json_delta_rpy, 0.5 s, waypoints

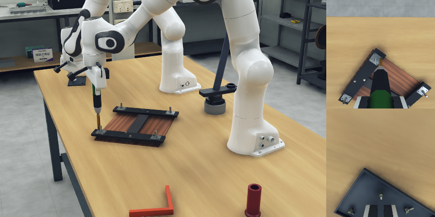R 530 -665 32, 1 0 -100, 35 -94 0, 8. L 563 45 206, 2 -1 -100, 0 -100 1, 30. Camera 908 1616 789, -34 -86 -39, -93 38 -1

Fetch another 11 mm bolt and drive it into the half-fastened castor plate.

{"right": {"position": {"x": -0.1, "y": -0.1, "z": 0.1}, "grip": 0.11}, "left": {"position": {"x": -1.0, "y": 0.8, "z": -7.0}, "rotation": {"roll": -0.2, "pitch": -0.2, "yaw": 0.0}, "grip": 0.00}}
